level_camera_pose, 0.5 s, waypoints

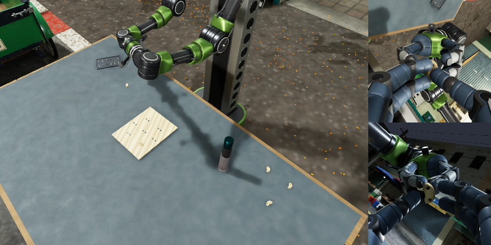R -214 664 933, 16 -57 -80, -69 -65 32, 20, tips 0 -19 145, 12 18 146, -12 17 146. L -206 648 908, -17 58 80, -64 -68 35, 0, tips 0 9 143, 12 -6 145, -12 -5 145. Base. Camera 992, 0 78 63, 100 0 0
R447666483516443420431435532020t500500500i500500500m500500500 L449662477483558580436432535000t500500500i500500500m500500500 B500500500

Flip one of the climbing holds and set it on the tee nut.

R444668487515444419431435532026t500497500i500503500m500504500 L449661475480560578437432537000t500498499i500503499m500503499
